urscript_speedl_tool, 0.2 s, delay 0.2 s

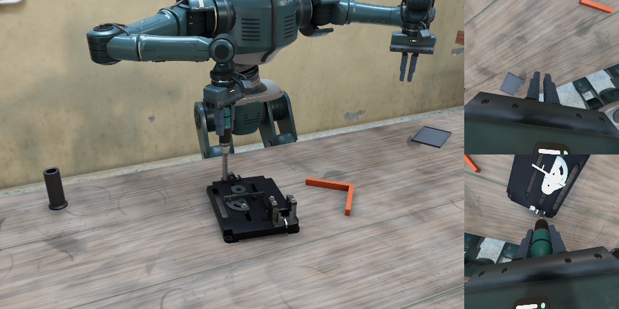R -20 468 1067, 1 100 -1, -61 -1 -79, 30. L 492 378 1226, 0 100 0, -95 0 30, 9. Base. Camera 655, 0 45 89, 100 0 0

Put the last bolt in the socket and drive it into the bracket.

speedl(in_tool([-0.002, -0.003, -0.044, 0.00, 0.00, 0.00]), a=5) # right
rq_move(255) # right
speedl(in_tool([0.000, 0.000, 0.000, 0.00, 0.00, 0.00]), a=5) # left
rq_move(233) # left
set_base([0.000, 0.000, 0.00])
